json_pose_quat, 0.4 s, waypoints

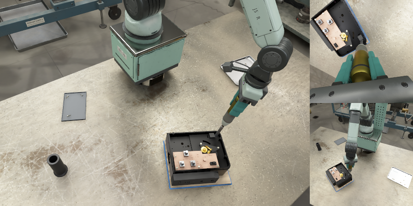R 476 20 234, -2 -14 -99, -64 76 -9, 33. Camera 662 -489 829, -46 40 -80, 57 82 8
{"arm": {"position": [0.476, 0.020, 0.234], "rotation": [0.034, 0.342, -0.937, 0.062], "gripper": 0.033}}

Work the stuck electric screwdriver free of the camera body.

{"arm": {"position": [0.476, 0.021, 0.235], "rotation": [0.024, 0.342, -0.937, 0.072], "gripper": 0.000}}
